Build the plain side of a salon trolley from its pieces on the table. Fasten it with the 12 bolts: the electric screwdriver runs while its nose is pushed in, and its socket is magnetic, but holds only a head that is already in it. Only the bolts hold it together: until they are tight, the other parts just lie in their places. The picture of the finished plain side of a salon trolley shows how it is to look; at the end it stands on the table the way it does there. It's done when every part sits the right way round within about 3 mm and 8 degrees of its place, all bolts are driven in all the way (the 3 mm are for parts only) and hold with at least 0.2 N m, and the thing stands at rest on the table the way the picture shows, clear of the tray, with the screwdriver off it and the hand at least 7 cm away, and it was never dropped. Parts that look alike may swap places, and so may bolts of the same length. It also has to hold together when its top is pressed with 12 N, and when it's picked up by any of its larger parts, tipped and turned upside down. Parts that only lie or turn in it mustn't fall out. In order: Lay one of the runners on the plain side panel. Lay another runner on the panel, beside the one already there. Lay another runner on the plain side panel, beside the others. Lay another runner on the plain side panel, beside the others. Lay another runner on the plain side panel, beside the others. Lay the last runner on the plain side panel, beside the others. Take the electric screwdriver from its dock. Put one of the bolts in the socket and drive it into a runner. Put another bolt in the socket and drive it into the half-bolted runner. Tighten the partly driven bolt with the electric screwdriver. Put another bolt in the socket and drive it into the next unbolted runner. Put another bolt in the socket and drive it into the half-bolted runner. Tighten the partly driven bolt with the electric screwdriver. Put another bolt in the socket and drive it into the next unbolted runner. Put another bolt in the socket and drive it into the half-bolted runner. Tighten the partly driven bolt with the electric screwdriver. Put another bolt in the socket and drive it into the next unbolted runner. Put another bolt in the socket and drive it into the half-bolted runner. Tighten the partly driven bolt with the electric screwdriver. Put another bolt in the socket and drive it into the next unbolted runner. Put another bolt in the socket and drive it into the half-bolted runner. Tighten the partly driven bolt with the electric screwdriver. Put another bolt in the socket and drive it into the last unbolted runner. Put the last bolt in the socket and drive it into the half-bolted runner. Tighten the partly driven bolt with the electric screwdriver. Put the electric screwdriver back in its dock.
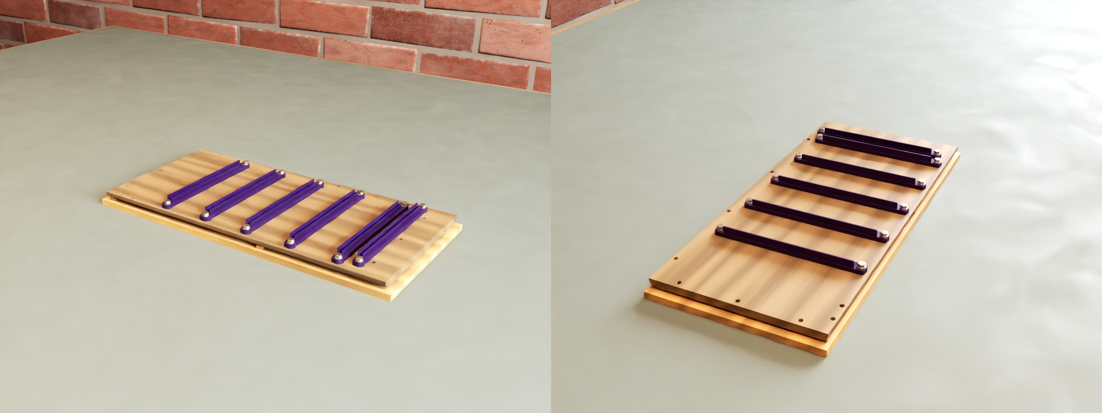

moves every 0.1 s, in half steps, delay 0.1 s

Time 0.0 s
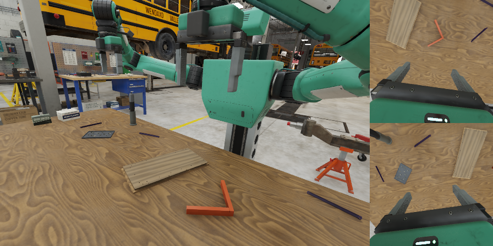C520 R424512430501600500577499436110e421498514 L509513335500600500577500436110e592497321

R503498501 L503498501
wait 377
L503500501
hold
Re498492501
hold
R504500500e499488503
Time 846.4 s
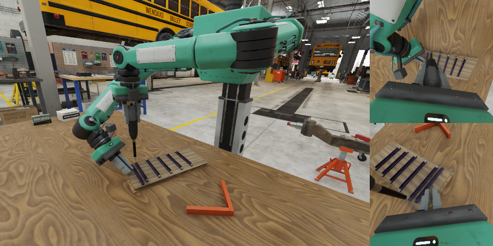C520 R453595378569570485479500402007e427521472 L453554393500600500583500555030e538491355

L502506504
L504506503
L504506503
L503506501
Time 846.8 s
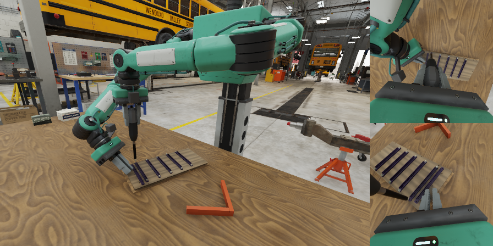C520 R453595378569570485479500402007e427521472 L453556394500600499583500555030e538492356

L503504501
L503502501
L503502501
L503502501
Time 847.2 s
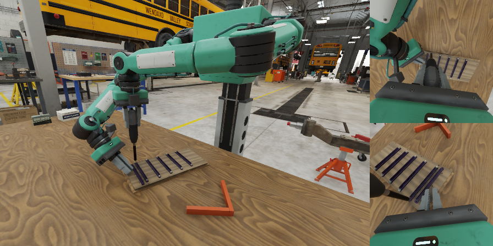C520 R453595378569570485479500402007e427521472 L453558394501600500583500555030e537493356

L503496501
hold
hold
hold
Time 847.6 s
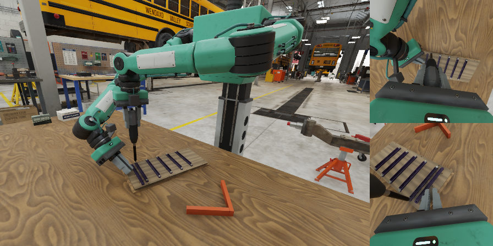C520 R453595378569570485479500402007e427521472 L453558394501600499583500555030e537493356

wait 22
L504496500
L504498500
L504500498
L504500498
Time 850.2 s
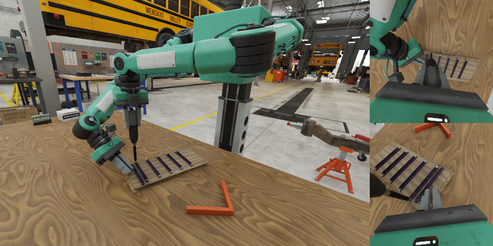C520 R453595378569570485479500402007e427521472 L453558394500600500583500555030e538493356

L505500497
hold
hold
L504496498
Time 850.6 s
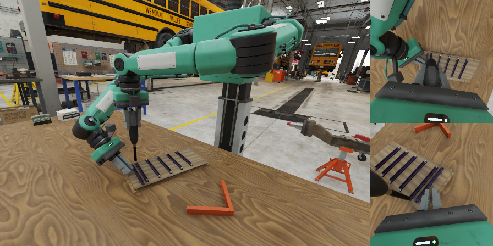C520 R453595378569570485479500402007e427521472 L453558393500600500583500555030e538493356

hold
L503496501
L502498504
hold
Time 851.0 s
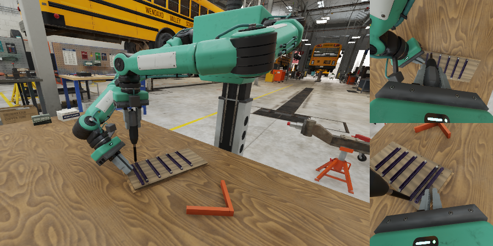C520 R453595378569570485479500402007e427521472 L453558393500600500583500555030e538493356

L501500502
hold
L502500499
hold
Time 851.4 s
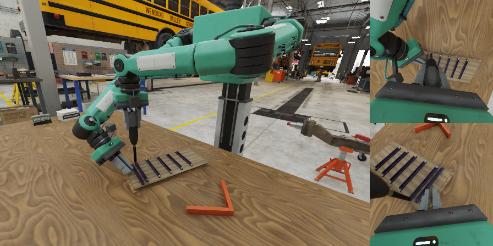C520 R453595378569570485479500402007e427521472 L453559393501600499583500555030e538493356

L503500501
hold
L504500500
hold
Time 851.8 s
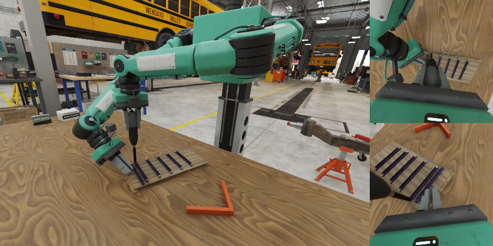C520 R453595378569570485479500402007e427521472 L453559393500600499583500555030e538494356

L503502501
hold
hold
L503496501
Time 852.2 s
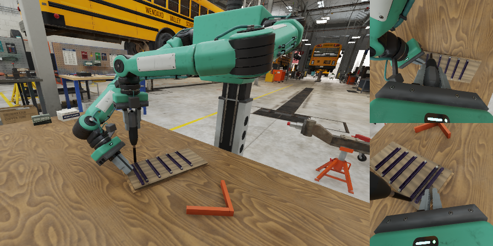C520 R453595378569570485479500402007e427521472 L453560393500600499583500555030e538494356

hold
hold
hold
hold
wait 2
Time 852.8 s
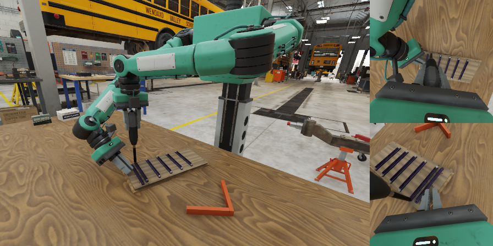C520 R453595378569570485479500402007e427521472 L453559393500600499583500555030e538494356

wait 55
R503500501 L504500500
R503504501 L504504500
L503508501
R503504501 L503512501
hold
hold
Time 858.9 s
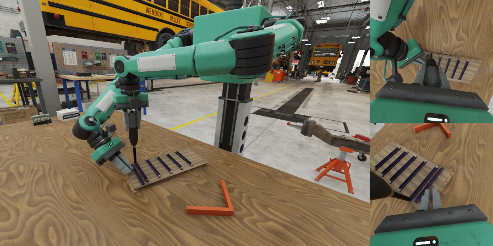C520 R453595378569570485479500402007e427521472 L453560393500600499583500555030e537494356

hold
L504508500
hold
hold
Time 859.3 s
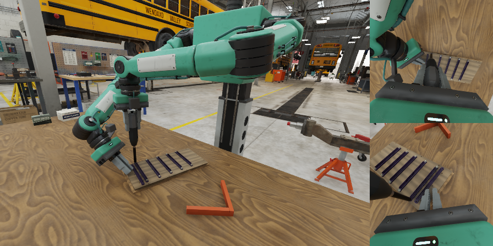C520 R453595378570570485479500402007e428521471 L453560393500600499583500555030e538494356

hold
L503508501
hold
hold
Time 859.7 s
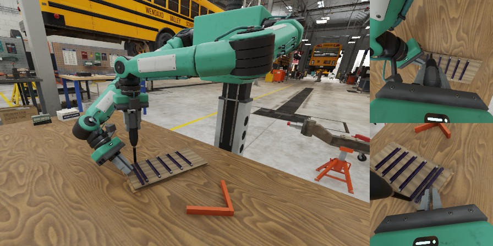C520 R453595378570570485479500402007e428521471 L453561393500600499583500555030e538494356

hold
hold
L502508499
hold
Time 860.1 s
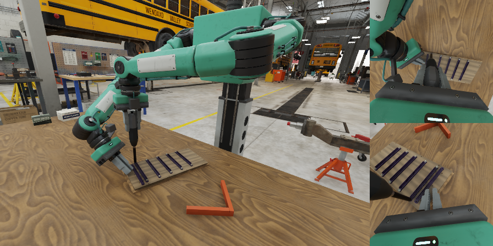C520 R453595378570570485479500402007e428521471 L453561393500600499583500555030e537494357

hold
hold
hold
L504506500
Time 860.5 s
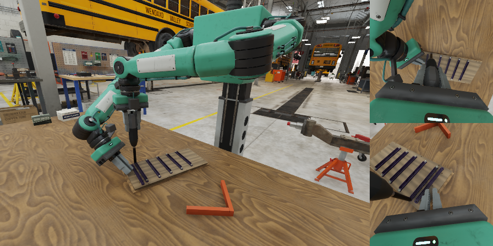C520 R453595378570570485479500402007e428521471 L453561393501600499583500555030e537494357

hold
hold
L503508501
hold
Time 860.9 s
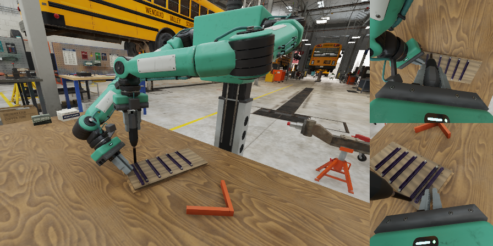C520 R453595378570570485479500402007e428521471 L453561393500600499583500555030e538494356

hold
hold
hold
L504508500
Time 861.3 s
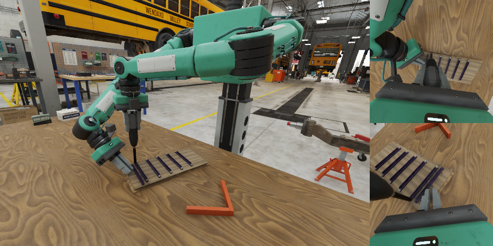C520 R453595378570570485479500402007e428521471 L453561393500600499583500555030e537494357

hold
L503508501
hold
hold
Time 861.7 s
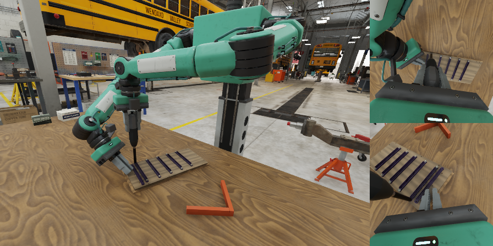C520 R453595378570570485479500402007e428521471 L453561393500600499583500555030e537494357

hold
hold
L502508499
hold
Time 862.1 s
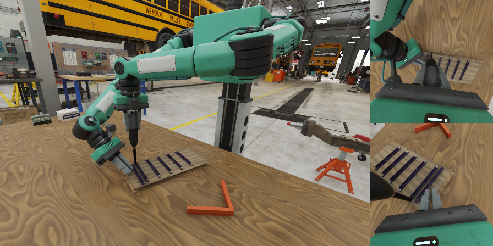C520 R453595378570570485479500402007e428521471 L453561393500600499583500555030e537495357

L504508500
hold
hold
L503506501
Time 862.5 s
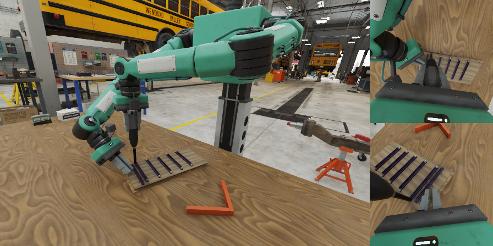C520 R453595378570570485479500402007e428521471 L453561393500600499583500555030e538495357

hold
hold
hold
hold
